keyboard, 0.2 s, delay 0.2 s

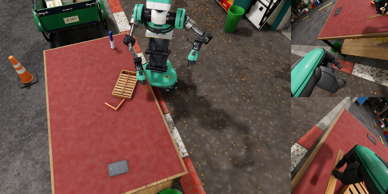R -46 1474 1156, 2 100 -7, 27 -7 -96, 0, tips 15 37 124, 16 55 126, 6 44 65, -10 42 57, -21 41 52. L 355 1316 1241, -1 100 0, 46 1 89, 14, tips 15 -26 124, 15 -67 126, 6 -43 75, -10 -40 66, -21 -39 59. Base. Camera 1579, -1 83 56, 100 2 0

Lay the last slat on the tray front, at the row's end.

B -23 -13 0.0
